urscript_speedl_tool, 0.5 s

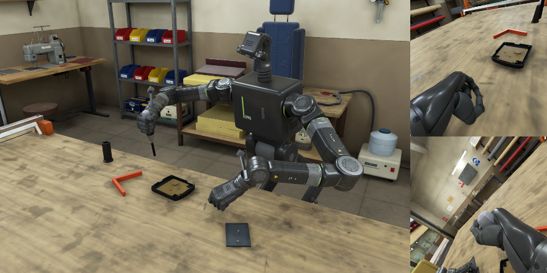R -200 464 1243, 63 0 -77, -77 0 -63, 0, tips 36 65 102, 20 37 70, 5 35 70, -9 30 67, -21 29 65. L 43 713 1053, -10 91 39, 95 -2 30, 0, tips 19 -39 106, 20 -52 108, 7 -45 63, -10 -43 56, -22 -41 51. Base. Camera 734, -1 39 92, 100 2 0

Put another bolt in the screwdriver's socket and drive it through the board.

speedl(in_tool([0.004, -0.001, 0.029, -0.04, 0.08, 0.03]), a=5) # right
rq_move(255) # right
set_thumb([0.000, 0.000, 0.000]) # right
set_index([0.000, 0.000, 0.000]) # right
set_middle([0.000, 0.000, 0.000]) # right
set_ring([0.000, 0.000, 0.000]) # right
set_little([0.000, 0.000, 0.000]) # right
speedl(in_tool([0.005, -0.003, -0.016, -0.06, 0.16, 0.00]), a=5) # left
rq_move(255) # left
set_thumb([0.000, 0.000, 0.000]) # left
set_index([0.000, 0.000, 0.000]) # left
set_middle([0.000, 0.000, 0.000]) # left
set_ring([0.000, 0.000, 0.000]) # left
set_little([0.000, 0.000, 0.000]) # left
set_base([0.000, 0.000, 0.000])
